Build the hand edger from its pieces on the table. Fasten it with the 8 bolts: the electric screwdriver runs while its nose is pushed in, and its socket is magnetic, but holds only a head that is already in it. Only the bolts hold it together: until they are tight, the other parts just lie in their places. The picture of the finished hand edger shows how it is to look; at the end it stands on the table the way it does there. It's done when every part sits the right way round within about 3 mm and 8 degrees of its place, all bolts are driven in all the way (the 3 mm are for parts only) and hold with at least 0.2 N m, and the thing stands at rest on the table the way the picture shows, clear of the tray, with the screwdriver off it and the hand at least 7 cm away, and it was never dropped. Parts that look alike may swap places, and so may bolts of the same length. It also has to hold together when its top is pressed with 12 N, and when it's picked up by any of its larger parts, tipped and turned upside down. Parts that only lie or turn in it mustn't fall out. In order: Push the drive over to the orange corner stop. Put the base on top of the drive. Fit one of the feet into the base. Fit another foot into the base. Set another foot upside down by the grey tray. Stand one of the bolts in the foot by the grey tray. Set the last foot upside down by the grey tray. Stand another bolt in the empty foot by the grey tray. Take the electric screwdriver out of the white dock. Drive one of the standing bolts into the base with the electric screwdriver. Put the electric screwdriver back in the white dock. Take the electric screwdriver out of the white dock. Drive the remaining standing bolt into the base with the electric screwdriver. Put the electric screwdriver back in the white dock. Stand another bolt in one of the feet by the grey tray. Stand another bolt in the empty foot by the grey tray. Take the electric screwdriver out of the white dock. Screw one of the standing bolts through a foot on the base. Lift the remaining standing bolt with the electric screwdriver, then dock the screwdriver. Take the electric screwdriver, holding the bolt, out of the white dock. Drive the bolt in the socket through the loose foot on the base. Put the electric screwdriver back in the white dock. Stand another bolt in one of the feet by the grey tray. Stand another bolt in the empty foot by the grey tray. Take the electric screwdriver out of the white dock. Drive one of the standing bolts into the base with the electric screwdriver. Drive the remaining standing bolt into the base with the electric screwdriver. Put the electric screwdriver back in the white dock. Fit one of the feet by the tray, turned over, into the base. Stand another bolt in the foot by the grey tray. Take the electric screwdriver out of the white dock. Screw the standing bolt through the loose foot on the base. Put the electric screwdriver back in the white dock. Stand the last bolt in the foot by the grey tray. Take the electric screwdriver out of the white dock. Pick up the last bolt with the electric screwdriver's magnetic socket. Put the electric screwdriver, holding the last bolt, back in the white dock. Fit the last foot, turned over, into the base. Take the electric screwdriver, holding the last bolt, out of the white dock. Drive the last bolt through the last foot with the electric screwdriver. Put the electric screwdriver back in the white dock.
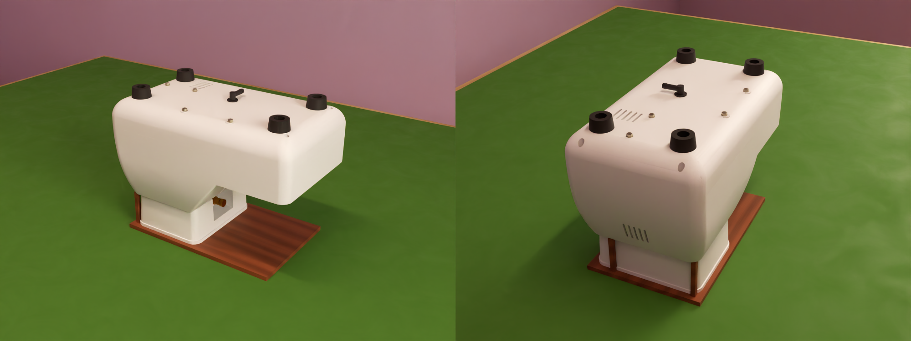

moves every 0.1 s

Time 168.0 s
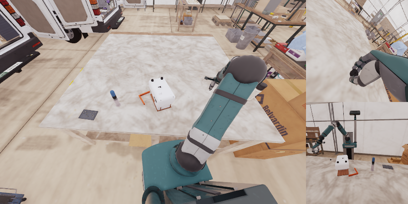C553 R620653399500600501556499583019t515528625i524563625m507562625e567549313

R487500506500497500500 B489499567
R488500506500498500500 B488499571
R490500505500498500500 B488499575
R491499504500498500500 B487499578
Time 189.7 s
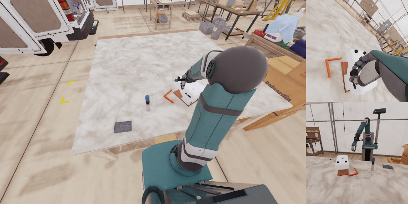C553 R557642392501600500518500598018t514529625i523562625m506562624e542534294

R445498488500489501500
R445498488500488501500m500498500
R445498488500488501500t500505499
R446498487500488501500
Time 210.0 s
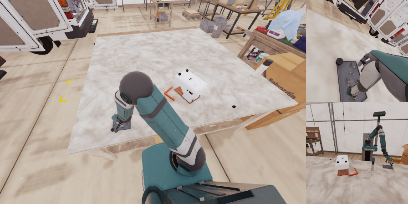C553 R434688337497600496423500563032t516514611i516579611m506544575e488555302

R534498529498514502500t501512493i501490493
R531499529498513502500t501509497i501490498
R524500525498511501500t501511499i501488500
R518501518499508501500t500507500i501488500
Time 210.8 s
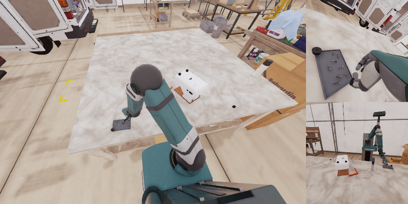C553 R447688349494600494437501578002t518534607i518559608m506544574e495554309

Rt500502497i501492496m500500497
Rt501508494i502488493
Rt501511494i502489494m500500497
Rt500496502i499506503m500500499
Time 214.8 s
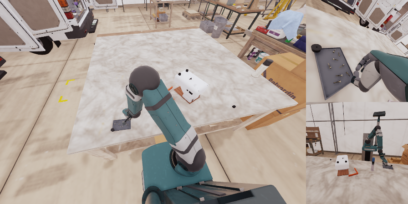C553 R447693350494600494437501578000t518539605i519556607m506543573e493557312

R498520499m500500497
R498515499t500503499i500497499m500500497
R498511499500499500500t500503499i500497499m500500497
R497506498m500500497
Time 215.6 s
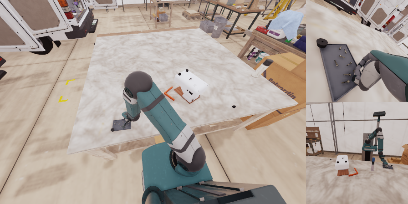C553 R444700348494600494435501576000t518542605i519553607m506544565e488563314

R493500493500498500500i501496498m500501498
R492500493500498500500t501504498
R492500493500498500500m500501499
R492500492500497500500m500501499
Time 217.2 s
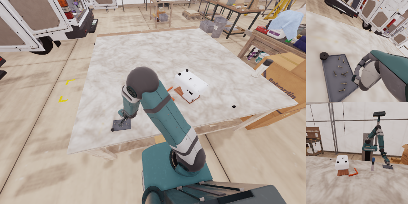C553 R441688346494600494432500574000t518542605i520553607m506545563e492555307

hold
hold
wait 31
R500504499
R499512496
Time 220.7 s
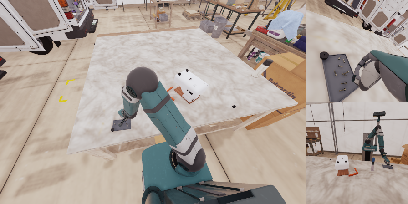C553 R440689346494600494432500573000t518542605i520553607m506545563e492555308

R497520494500499500500
R496522494500498500500
R497520494
R498515496
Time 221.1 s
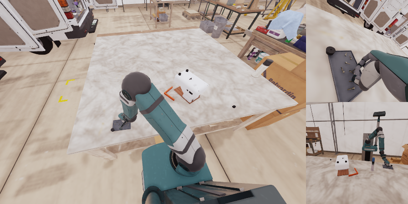C553 R439697343494600494431501572000t518542605i520553607m506545563e487561310

R498511498
R497506497500499500500
R496503495
R495500494500498500500
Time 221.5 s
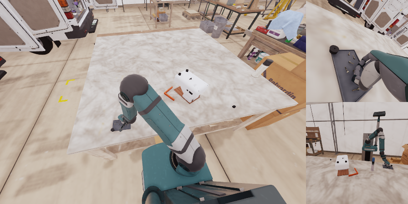C553 R438700342494600493430501571000t518542605i520553607m506545563e484564311

R496499495
R497496497500499500500
R499493499
R503488503500501500500
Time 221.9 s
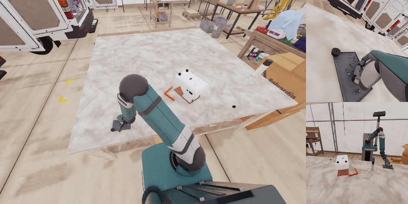C553 R437698341495600493429501570000t518542605i520553607m506545563e484563309

R506485507500502500500
R509486510500503500500
R509489509500503500500
R505494505
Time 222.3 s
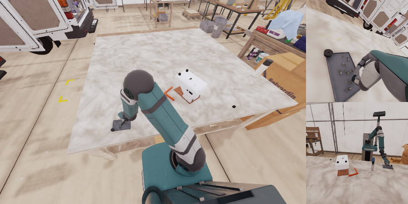C553 R440693344494600494431501573000t518542605i520553607m506545563e489558309

hold
hold
hold
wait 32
R500499500501497498500t501508496i501493496m500499501
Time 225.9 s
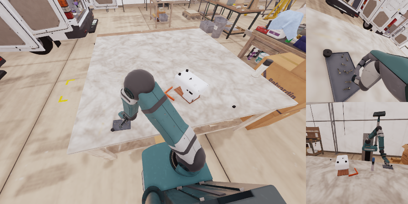C553 R440693344495600494431501573000t518542605i519553607m506545563e489558309

R499498500502492494500t502513492i502488493
R497496500502486488500t502512493i502489494m500500502
R496494500503479484500t501505496i501495497m500498503
R497493499503474482500t500498500i500502500m500500506
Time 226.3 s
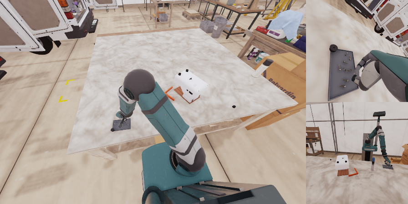C553 R440691345515599499416513553000t518542605i519552607m506543565e490557307

R497493498503472482500t500495501i499505501m500499509
R497493498502472482500t500495501i499505501
R498493498501471483500m500500505
R498493498500470484500t500497500i500502500
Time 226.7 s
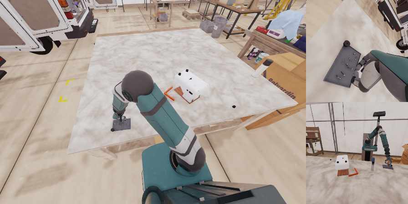C553 R440688344537592514408535515000t518537606i518557608m506543574e488556306

R499492497499470484500
R499493498498470485500t500498500i500502500
R498494498497469486500
R498496498496469487500
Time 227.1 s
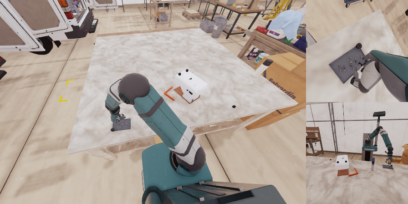C553 R440684344546583531421554472002t518535606i519559608m506543574e486559305

R498498497495469488500
R498501496494469489500
R498503496493469490500
R499504495492469490500
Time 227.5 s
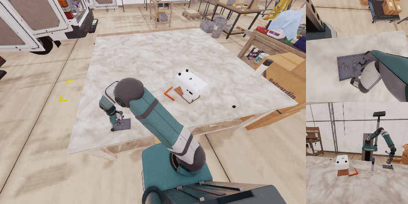C553 R439685343543580543448561440002t518535606i518560608m506543574e481563306

R499504495491469491500
R498504494490469491500t500499500
R497505494489469492500
R497505495487470492500
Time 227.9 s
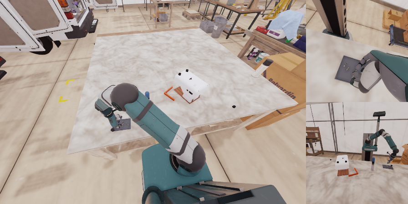C553 R437687341530582548495552415002t518534606i518560608m506543574e476569306

R498506496486470493500
R498506496485471494500
R497505496484471494500
R497505497482472495500i500501500
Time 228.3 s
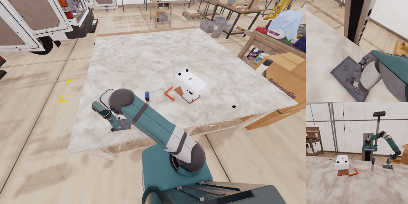C553 R436689339518591538539529412003t518534606i518560608m506543574e472577307

R497506497481473496500
R497505497480474497500
R496504497480476497500
R497504498482480498500
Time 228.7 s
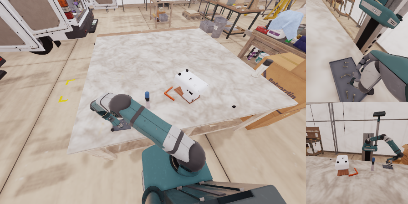C553 R434692337512598515570502429003t518534606i519560608m506543574e468587309

R498503499486486499500
R499501499492492499500
R499500499497497500500
hold
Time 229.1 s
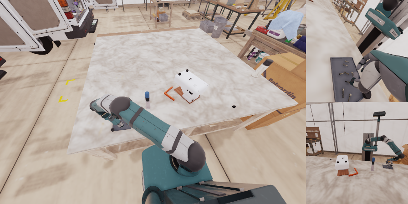C553 R434692336512599506577495437003t518534606i519560608m506543574e467593310

hold
hold
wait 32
R502505502
R505511506500502500500
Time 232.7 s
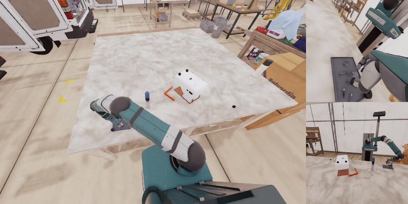C553 R434694337512599506577495436003t518534606i519560608m506543574e467593311

R506514508
R505514507500502500500
R503513504
R501512502
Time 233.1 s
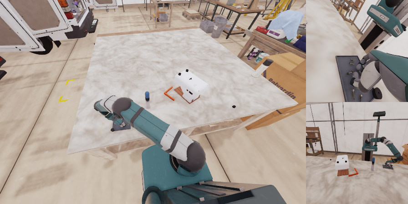C553 R436700339512599506575495434003t518534606i519560608m506543574e467597313

R501508501
R500503500
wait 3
R501500500
hold
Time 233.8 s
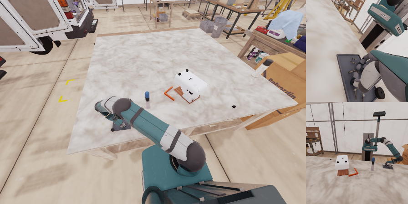C553 R436701339512599506575495434003t518534606i519560608m506543574e467599314

R500501500
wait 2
Rt500499501
hold
Rt499499501
hold
Rt500502499i500498499m500500499
Rt500504498i500496498m500500497
hold
Rm500500497
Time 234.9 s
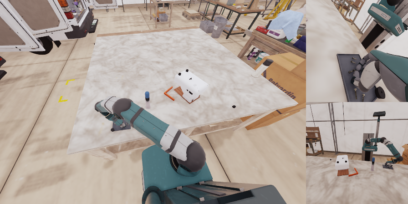C553 R436701339512599506575495434000t518537604i519557606m507543572e467599314

R501501500m500500497
Rt500501500i500499500m500500497
Ri500499500m500500497
R500500500t500500501i500499501m500500497
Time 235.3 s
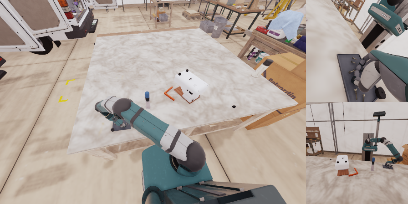C553 R436702339512599506575495434000t518539604i519556606m507544568e467599314

Rt500501500i500499500m500500497
Rt500502500i500498500m500500497
R500501500m500500497
Rt500502500i500498500m500501498
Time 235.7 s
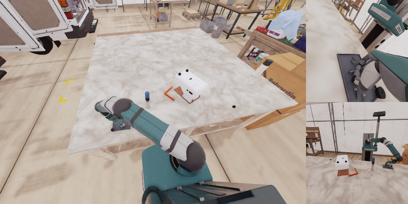C553 R436702339512599506575495434000t518540604i519554606m507544564e467599314

Ri500499500
Rm500501500
R500502500i500499500m500500501
hold
Rm500500501
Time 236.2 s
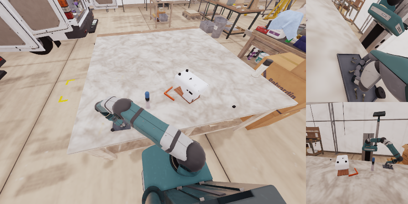C553 R436702340512599506575495434000t518540604i519554606m507544564e467600314

Rm500500501
hold
hold
hold
R501501500
hold
hold
R500501500
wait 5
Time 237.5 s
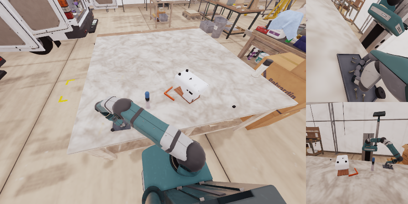C553 R436702339512599506575495434000t518540604i519554606m507544565e467599314

R500500500
hold
hold
Ri500498499
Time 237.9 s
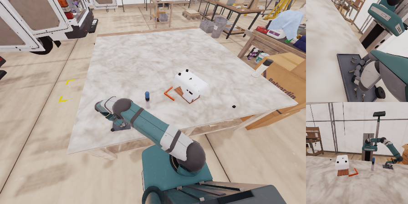C553 R436702339512599506575495434000t518540604i519554607m507544565e467599314

hold
hold
Rt500502500
Ri500499500
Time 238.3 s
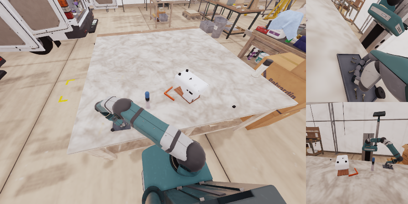C553 R436702339512599506575495434000t518540605i519554606m507544565e467599314

hold
R501500500
R501498500i500498499
R500495500
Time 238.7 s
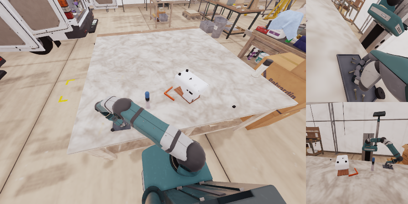C553 R436701339512599506575495434000t518541605i519554607m507544565e467599313

R500493500t500502499
R500493500t500503499i500497499m500500499
hold
R500498500m500501498
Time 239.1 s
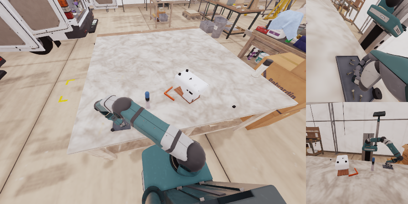C553 R436699339512599506575495434000t518541605i519554607m507544564e467597313

Ri501497498
hold
hold
hold
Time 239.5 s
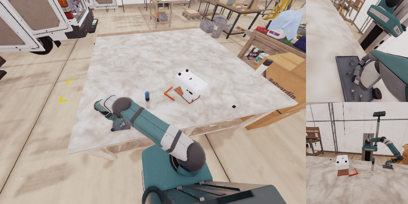C553 R436699339512599506575495434000t518541605i519554607m507545563e467597313

hold
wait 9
Rt501504498
hold
hold
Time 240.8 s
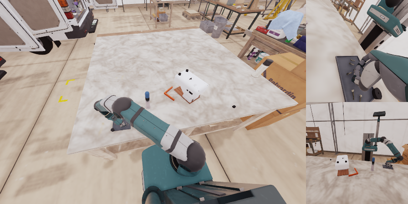C553 R436699339512599506575495434000t518541605i519554607m507545563e467597313

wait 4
Ri500497499
hold
hold
hold
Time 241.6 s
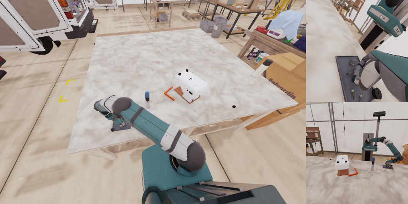C553 R436699339512599506575495434000t518541606i519554608m507545563e467597313

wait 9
R500499500
R500493500501501500500
R500486500503503501500
R501487499507506501500
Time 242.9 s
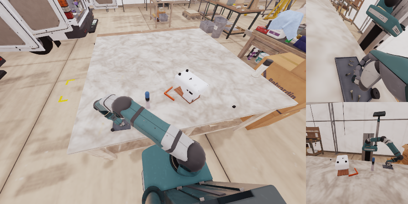C553 R436696339511599508574497433000t518541606i519554608m507545563e468594313

R501491498510509502500
R501493498512511502500
R501493498512513502500
R501494499512514503500
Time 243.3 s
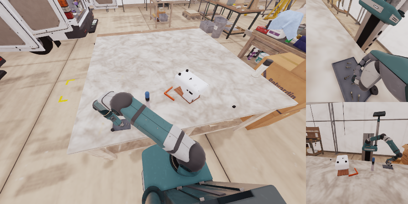C553 R436692339511597523562511422000t518541606i519554608m507545563e470585310

R500494500512514504500
R500493500511514504500
R500493500511514504500
R501494500510514504500
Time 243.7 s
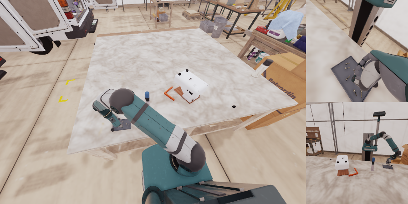C553 R436689339512592537543529415000t518541606i519554608m507545563e472577308

R501494499510515504500
R500495499509515505500
R499495499509515505500
R498496499509515505500
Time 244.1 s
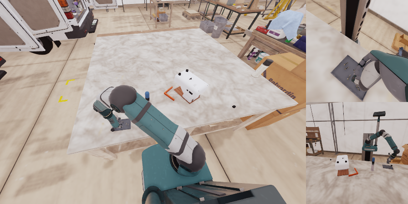C553 R436687339515587546524542412000t518541606i519554608m507545563e475571305

R497496499508515506500
R497498498508515506500
R497500497507516506500
R496502496507516506500
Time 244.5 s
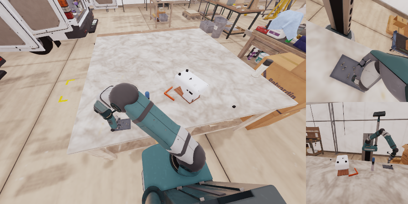C553 R435686338521582553496555416000t518541606i519554608m507545563e477567303

R495502497506515507500
R495502497506515508500
R495502497505516508500
R494502497505516508500
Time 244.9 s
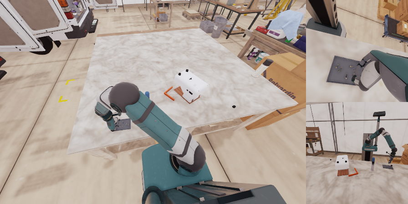C553 R432687337524580555471560425000t518541606i519554608m507545563e478564301

R494502498504516508500
R495502497504516508500
R495502497503515509500
R494501497503515509500
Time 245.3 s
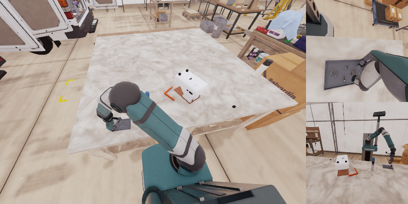C553 R430688336528580553447559439000t518541606i519554608m507545563e479562300

R494501497502516509500
R494501497501516509500
R494501497501515510500
R494501496501515510500
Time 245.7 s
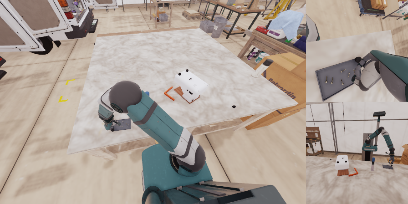C553 R428689335529582549429552453000t518541606i519554608m507545563e480560299

R494501497500515510500
R495501497500515510500
R495502497499515511500
R495502498499515511500
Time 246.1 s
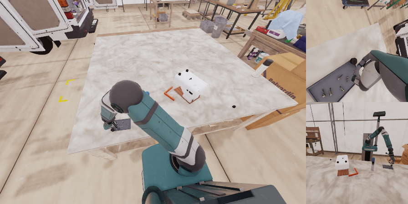C553 R425689333526587541411538474000t518541606i519554608m507545563e481559298

R496502498498514511500
R496502498498514511500
R496501498497514511500
R496501498497514512500
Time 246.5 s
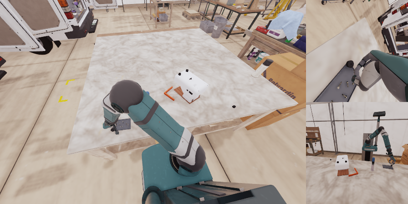C553 R423690332520592535403525491000t518541606i519554608m507545563e481559298

R496501498497514512500
R496501498496513511500
R497501498497511511500
R498501498497508509500
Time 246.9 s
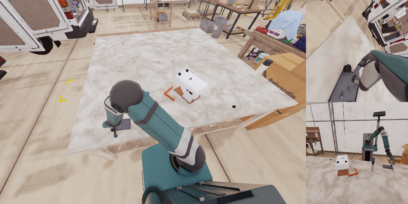C553 R421691331509596526401506512000t518541606i519554608m507545563e481559298

R498501499498506506500
R499501499499503503500
hold
hold
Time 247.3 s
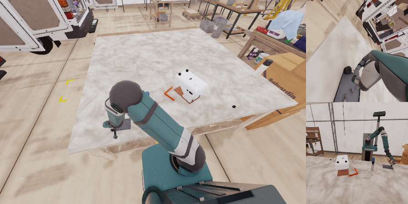C553 R420691330505597524402501518000t518541606i519554608m507545563e480560299

R500499500
hold
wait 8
R500500500501499500500
R500501500503496500500
